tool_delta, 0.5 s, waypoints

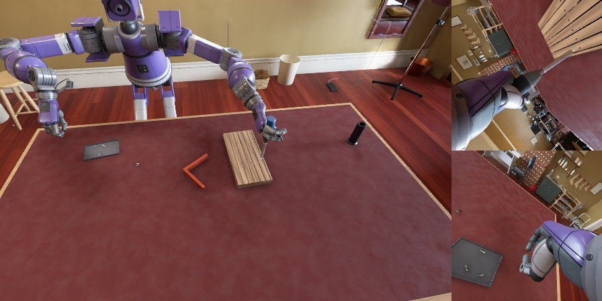R -653 649 696, 0 100 -1, 16 -1 -99, 2, tips 18 34 106, 19 60 108, 7 44 74, -10 40 66. L 222 584 646, 92 28 -26, 33 -25 91, 0, tips 18 -66 115, 21 -75 125, 5 -43 121, -13 -61 121. Base. Camera 789, 1 73 68, 100 -2 0

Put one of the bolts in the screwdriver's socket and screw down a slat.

R500500500500500500499t500500500i500500500m500500500r500500500 L509500504500500500500t503472477i500509499m501506497r500500500 B500500500
